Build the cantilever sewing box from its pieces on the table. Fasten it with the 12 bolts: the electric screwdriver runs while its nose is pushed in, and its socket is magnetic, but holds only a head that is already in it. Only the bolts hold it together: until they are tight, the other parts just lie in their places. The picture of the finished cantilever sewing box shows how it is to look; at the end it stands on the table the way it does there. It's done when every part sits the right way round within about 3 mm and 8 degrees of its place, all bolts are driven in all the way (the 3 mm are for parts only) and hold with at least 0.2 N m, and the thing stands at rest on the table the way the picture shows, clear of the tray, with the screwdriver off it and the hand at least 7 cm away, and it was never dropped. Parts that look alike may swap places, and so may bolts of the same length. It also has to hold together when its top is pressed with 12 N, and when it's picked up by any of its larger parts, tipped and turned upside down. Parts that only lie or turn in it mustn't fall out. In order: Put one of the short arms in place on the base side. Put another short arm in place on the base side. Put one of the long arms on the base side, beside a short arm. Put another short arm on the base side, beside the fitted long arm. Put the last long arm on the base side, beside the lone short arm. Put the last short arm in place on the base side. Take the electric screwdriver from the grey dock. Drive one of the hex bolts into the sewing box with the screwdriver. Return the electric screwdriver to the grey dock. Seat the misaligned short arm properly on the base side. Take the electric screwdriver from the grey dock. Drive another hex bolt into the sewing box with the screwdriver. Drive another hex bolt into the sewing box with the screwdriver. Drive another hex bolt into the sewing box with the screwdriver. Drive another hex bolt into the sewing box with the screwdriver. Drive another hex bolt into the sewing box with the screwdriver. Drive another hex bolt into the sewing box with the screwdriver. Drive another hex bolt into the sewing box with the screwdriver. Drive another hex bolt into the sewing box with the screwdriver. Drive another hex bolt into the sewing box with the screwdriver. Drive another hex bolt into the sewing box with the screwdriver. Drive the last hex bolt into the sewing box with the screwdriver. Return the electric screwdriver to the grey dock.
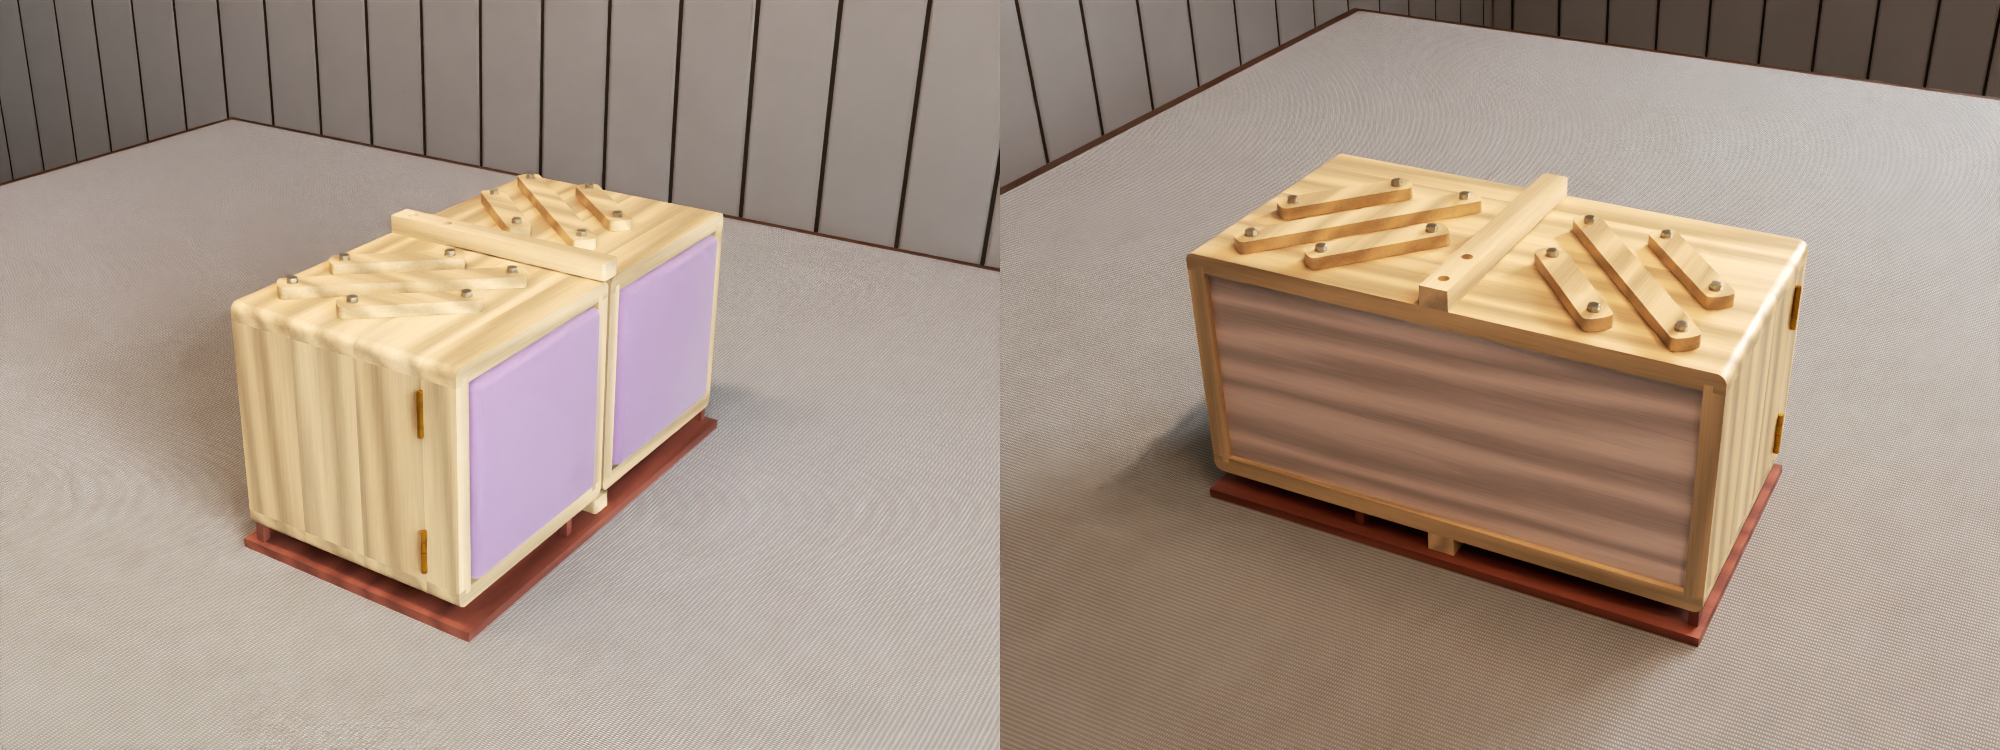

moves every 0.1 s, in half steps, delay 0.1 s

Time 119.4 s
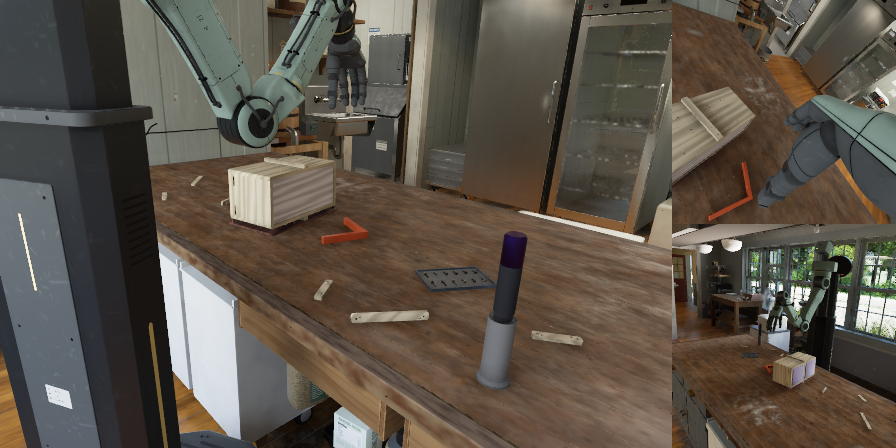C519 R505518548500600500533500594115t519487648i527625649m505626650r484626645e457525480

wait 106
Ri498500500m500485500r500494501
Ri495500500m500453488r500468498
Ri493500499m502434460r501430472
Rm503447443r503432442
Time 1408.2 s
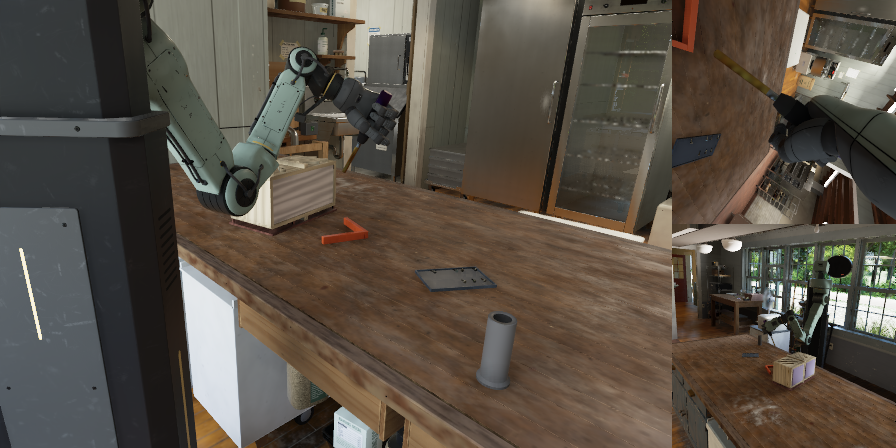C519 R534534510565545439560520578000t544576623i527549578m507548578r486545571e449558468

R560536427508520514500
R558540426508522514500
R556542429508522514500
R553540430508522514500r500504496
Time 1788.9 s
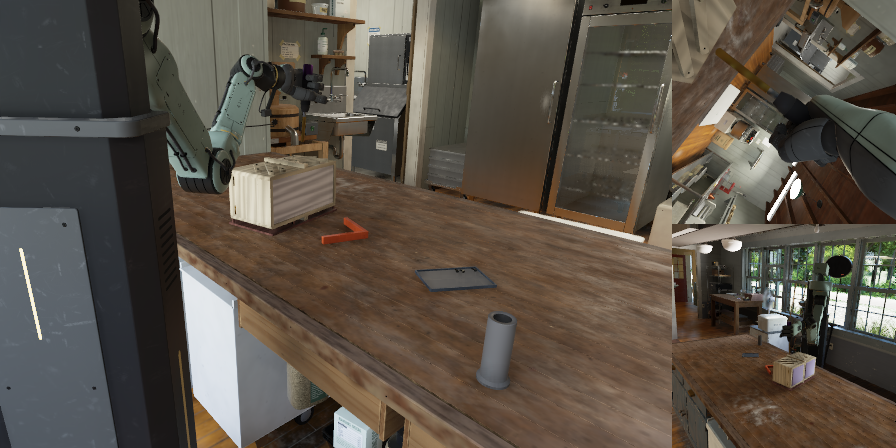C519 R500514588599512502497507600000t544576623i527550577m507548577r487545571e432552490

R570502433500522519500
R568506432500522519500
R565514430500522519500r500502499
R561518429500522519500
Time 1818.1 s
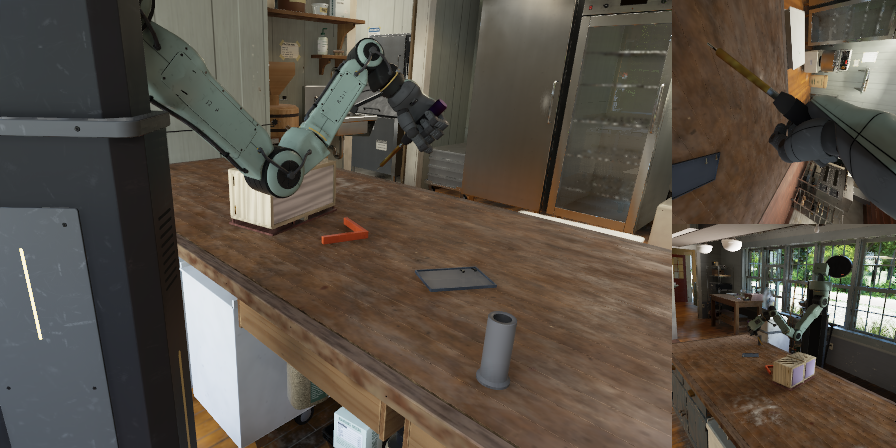C519 R560539514551566445559519578000t544576623i527550577m507548577r486545571e471549473

R467458583497472482500r500502499
R462460580499472483500
R460462579500474481500
R457466580498474480500
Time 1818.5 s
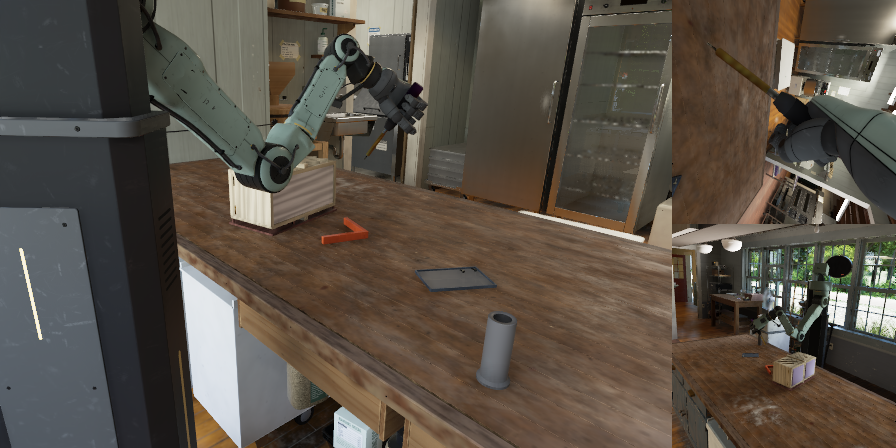C519 R554530533571556457544514589000t544576623i527550577m507548577r486545571e465548480

R454470582498474480500
R451472583498474480500
R450474580500474481500
R447476578501474479500m501504498
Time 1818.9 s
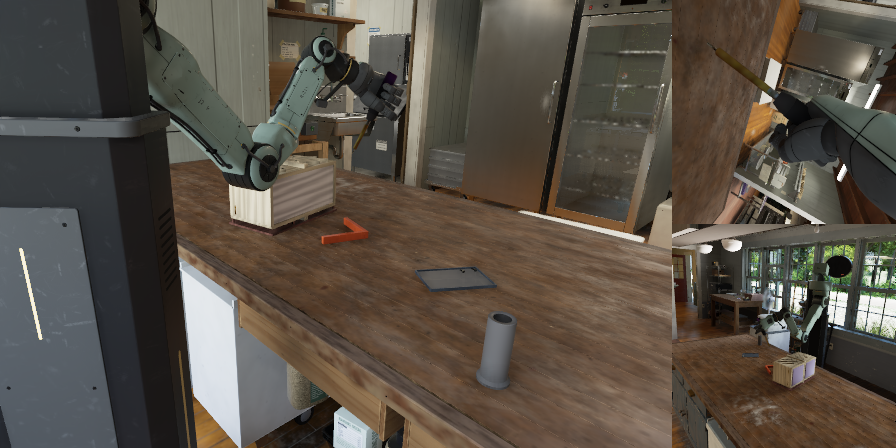C519 R544523552586543471527510596000t544576623i527550577m507548577r486545571e457549484

R443480576499474478500r500501498
R445482574499476478500
R444482571502476478500
R440486569502476478500
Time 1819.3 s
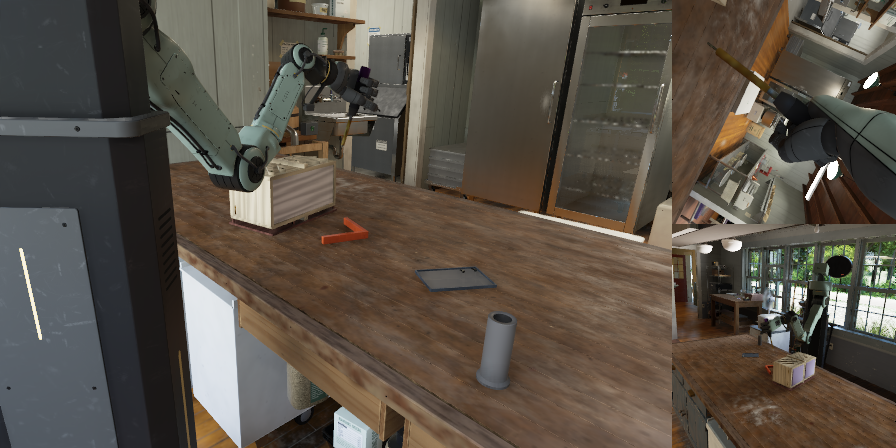C519 R533518570596527488511508599000t544576623i527550577m508549578r487545571e449550487

R437490567502476478500m499503497
R432496571502476478500
R434504567502478478500
R449514551502484482500
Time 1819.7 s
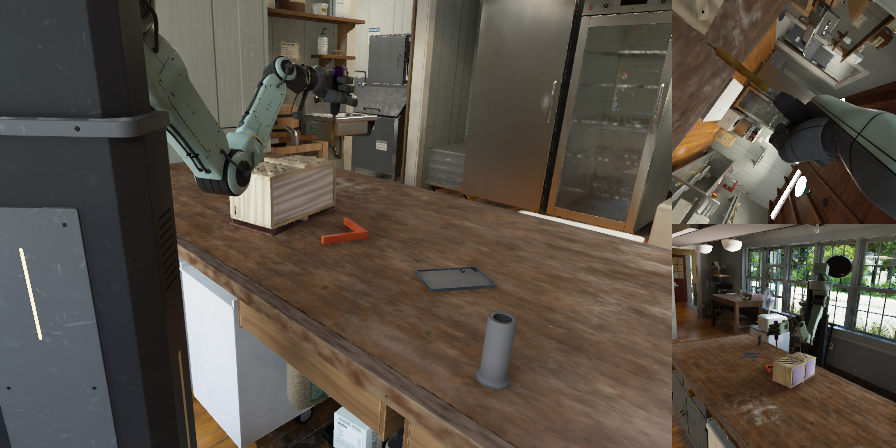C519 R518516587599509505494506600000t544576623i527550577m507548577r487545571e442553487

R469522530502490489500
R490524513
R502518501
R501508498
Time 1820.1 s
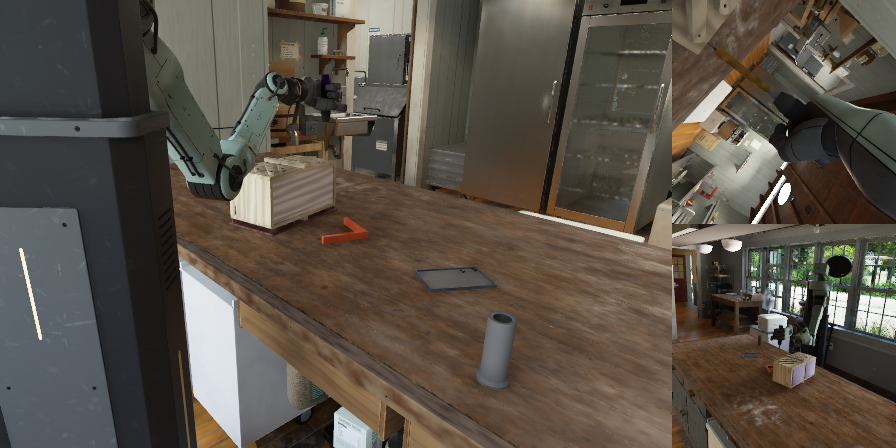C519 R513520593599502511489506599000t544576623i527550577m507548577r487545571e438555485

hold
R499498497501498503500
R501498498
R501498498499500502500
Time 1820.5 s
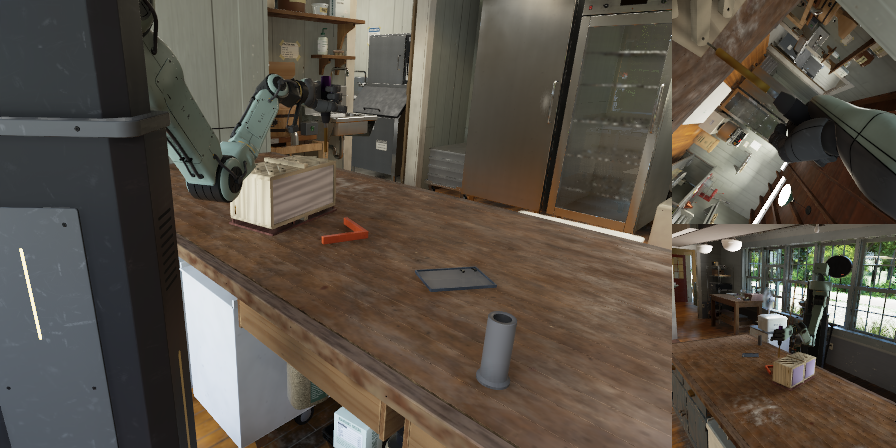C519 R512521593599502512488506599000t544576623i527550577m507548577r487545571e438556485

hold
hold
R500498500501500503500
Ri501506493
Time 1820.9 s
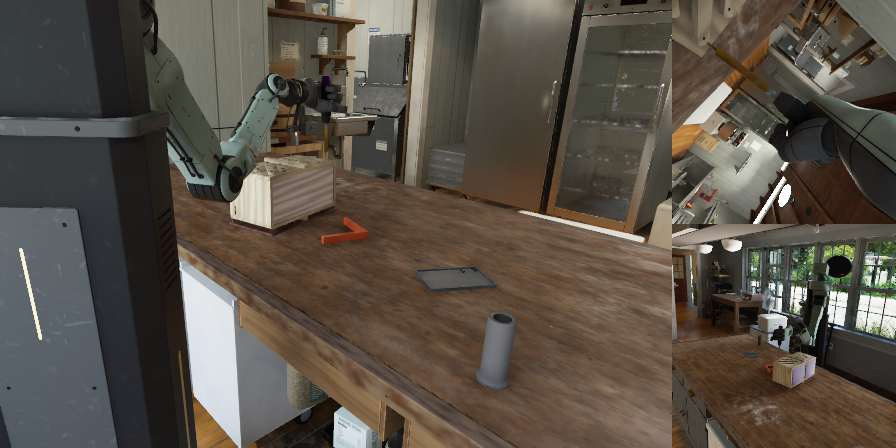C519 R513521593599502512488506599000t544576623i527550577m507548577r487545571e438556485

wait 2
Rr501501499
hold
Ri500507494
Rr500501499
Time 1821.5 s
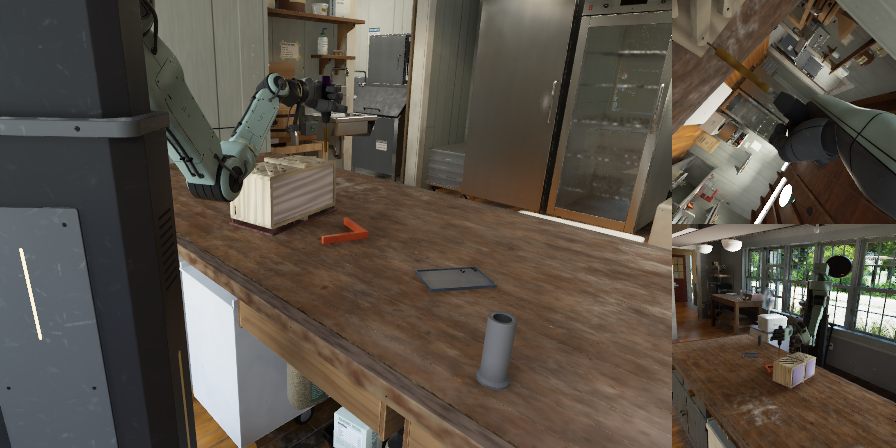C519 R513521593599503512488506599000t544576623i527550577m507548577r487545571e438556485

hold
hold
Rr499501499
hold
hold
Ri501507494
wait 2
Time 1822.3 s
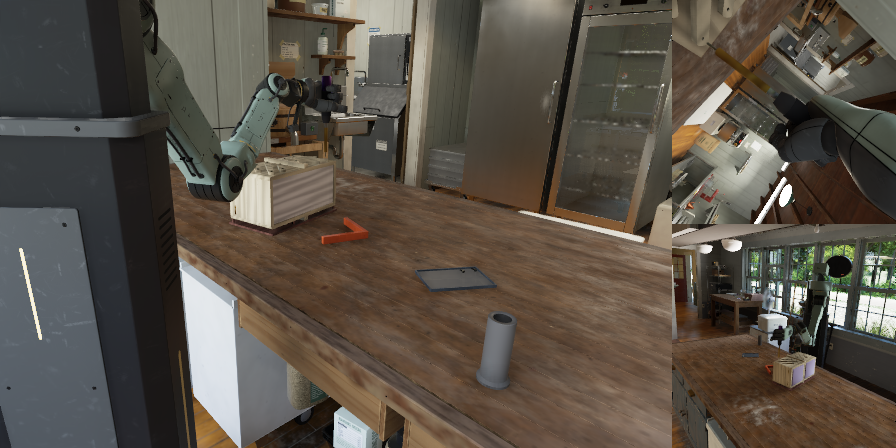C519 R513521593599503512488506599000t544576623i527550577m507548577r486545571e438556485

R500500500
R500502500
R500504500
Rm501503498
R500500500
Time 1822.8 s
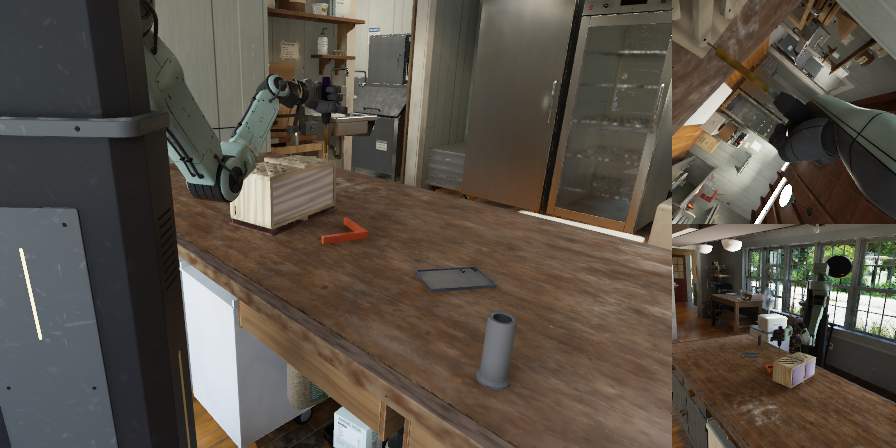C519 R513522593599503512488506599000t544576623i527550577m507548577r486545571e438556485

Rr500501498
hold
hold
Rm499503498
hold
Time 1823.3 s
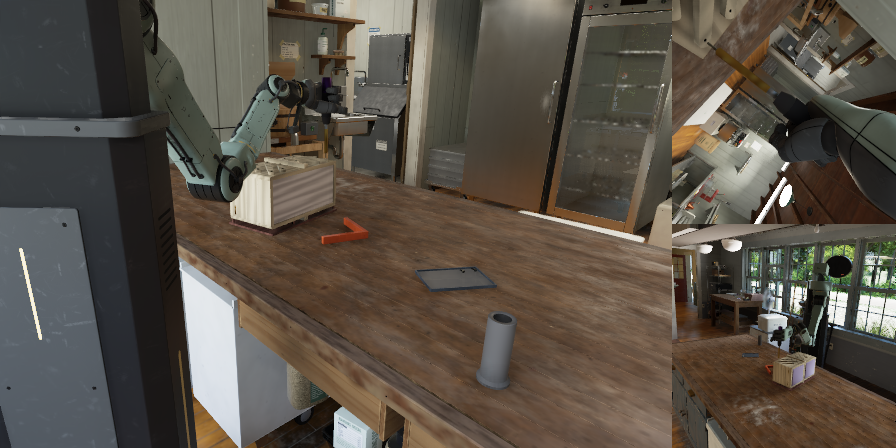C519 R513522593599503512488506599000t544576623i527550577m508548577r487545571e438556485

hold
hold
Rm500503497
hold
hold
R499498502
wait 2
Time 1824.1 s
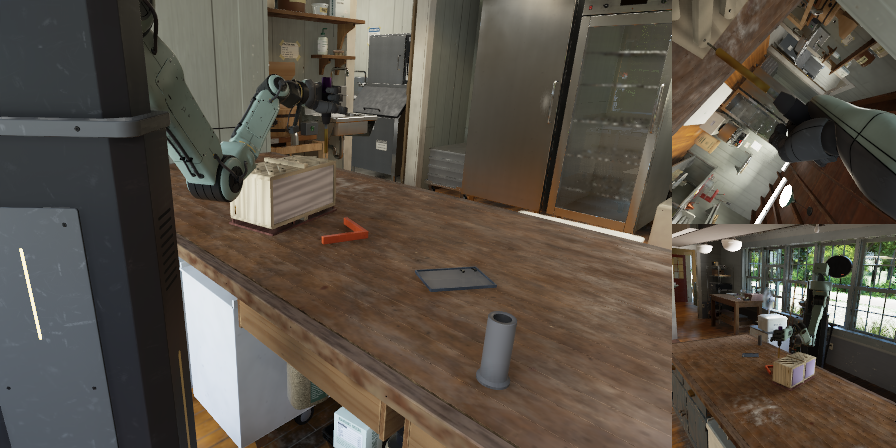C519 R513522593599503512488506599000t544576623i527550577m507548577r487545571e438556485

Rr501502499
hold
hold
hold
hold
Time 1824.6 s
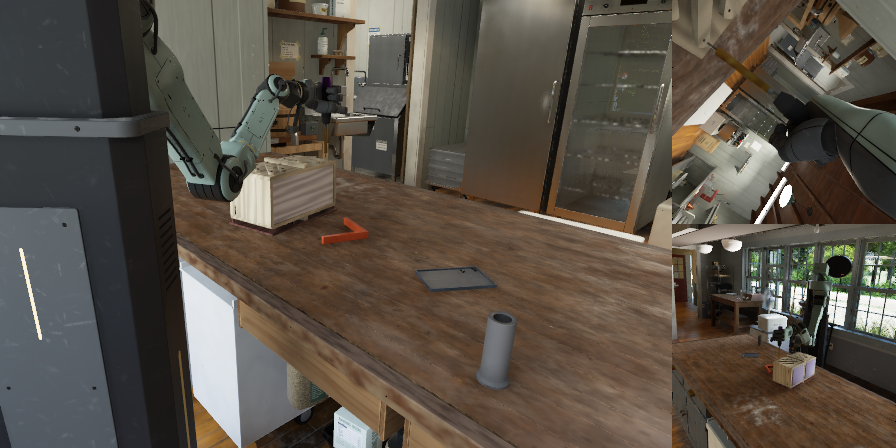C519 R513522593599503512488506599000t544576623i527550577m507548577r487545571e438556485

Rr499501498
hold
Ri501507494
R498504499
R498510499e499514502
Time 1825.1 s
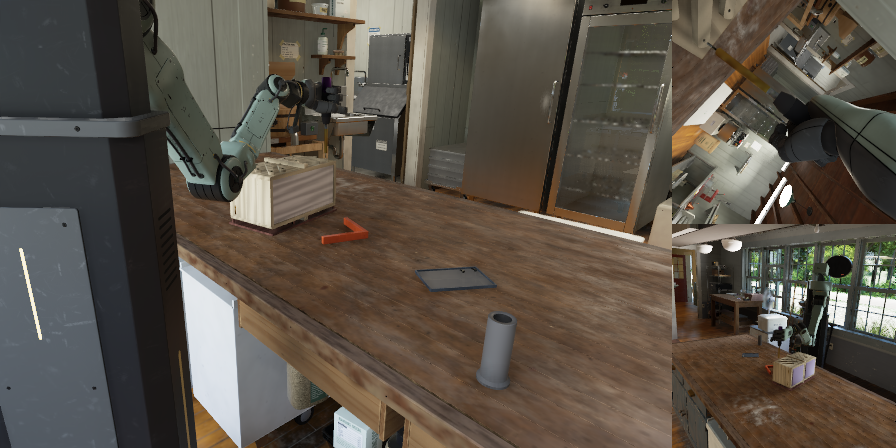C519 R513522593599503512488506599000t544576623i527550577m507548577r487545571e438556485

R500510500
hold
Rm500504498
hold
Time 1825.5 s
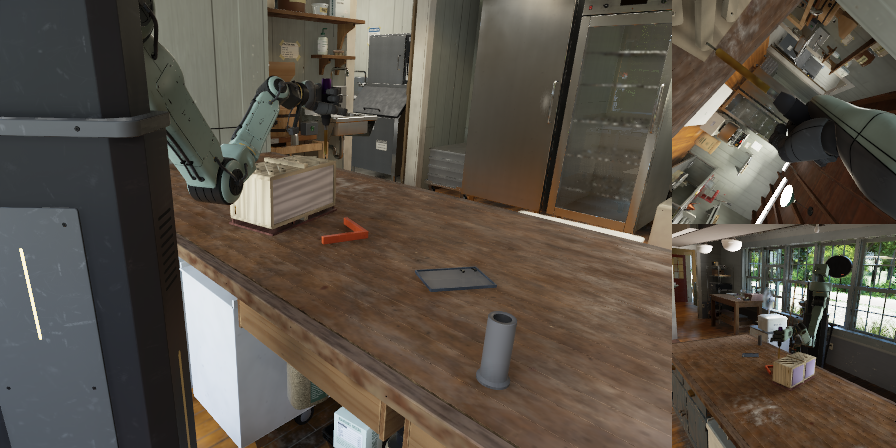C519 R513523593599503512488506599000t544576623i527550577m507548577r487545571e438557485

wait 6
Rm500503497
hold
hold
hold
hold
Rr500501499
hold
hold
hold
R500502500
R500494500
R500486500e498486499
R499484502
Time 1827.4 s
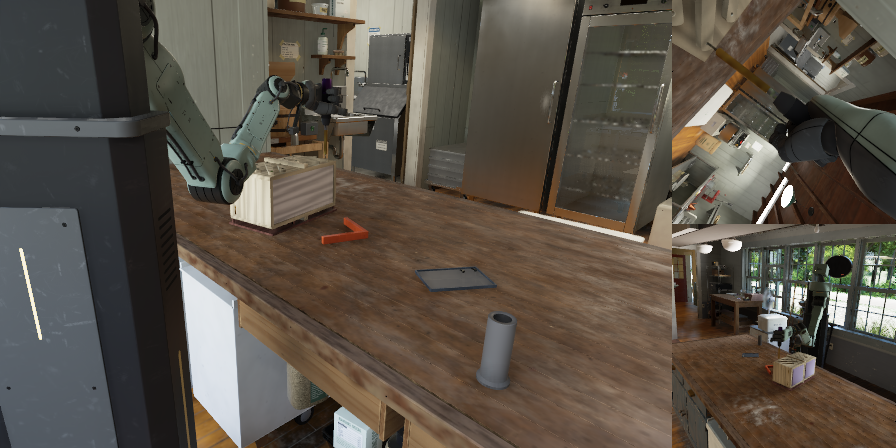C519 R513523593599504512488506599000t544576623i527550577m507548577r487545571e438557485

R498492499m500503498
hold
hold
hold
